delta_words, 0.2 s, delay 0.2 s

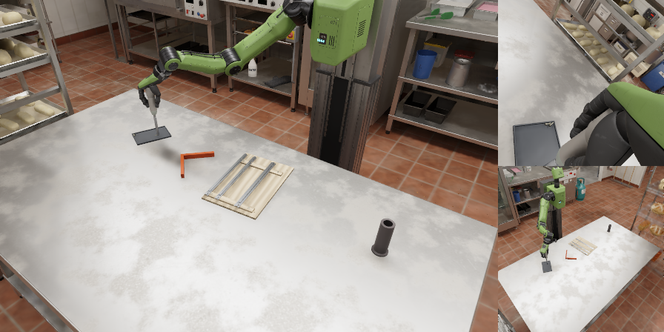R -400 694 1374, 0 100 2, -97 0 25, 22, tips 15 21 124, 24 57 125, 6 58 125, -11 43 56. Base. Camera 845, 0 59 81, 100 0 0

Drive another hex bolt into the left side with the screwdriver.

R left 17 near 17 ccw 5 tipleft 1 close 15t501520495i498492497m500493497r500500499 B500500500
